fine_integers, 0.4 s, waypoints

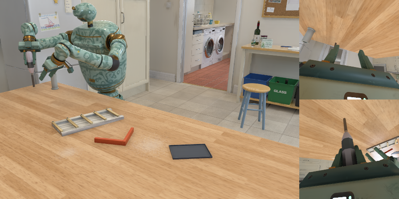R 641 21 978, 35 38 -86, -73 68 0, 33. L 668 206 930, 15 -65 -74, 97 23 0, 60. Base. Camera 1462 1441 1286, -77 -54 -33, -58 82 1
64132,2078,97784,-10528,24075,2935,3304,66761,20638,92995,15575,19630,-6010,6039,0,0,0

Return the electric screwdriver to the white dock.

49972,-2560,103155,-14891,22143,4090,2309,66735,20623,93023,15595,19621,-6001,6047,2,3,0
